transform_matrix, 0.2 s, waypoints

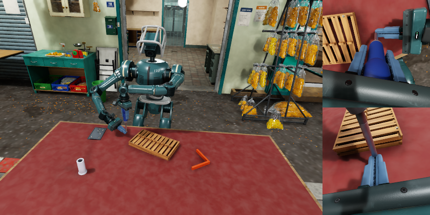R 469 -86 807, 21 89 -41, 97 -23 0, 1. L 471 -75 943, 0 0 -100, -57 -82 0, 36. Base. Camera 1544 399 1625, -87 -18 -47, -22 98 3
right matrix: 0.094 0.973 0.211 0.469 0.403 -0.231 0.885 -0.086 0.910 0.002 -0.414 0.807; gripper: 0.001
left matrix: 0.823 -0.568 0.004 0.471 -0.568 -0.823 0.002 -0.075 0.002 -0.004 -1.000 0.943; gripper: 0.036
base: 0.000 0.000 0.000

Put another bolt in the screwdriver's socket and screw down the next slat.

right matrix: 0.094 0.973 0.212 0.469 0.403 -0.232 0.885 -0.086 0.910 0.002 -0.414 0.807; gripper: 0.000
left matrix: 0.851 -0.526 0.005 0.471 -0.526 -0.851 0.001 -0.075 0.003 -0.004 -1.000 0.945; gripper: 0.000
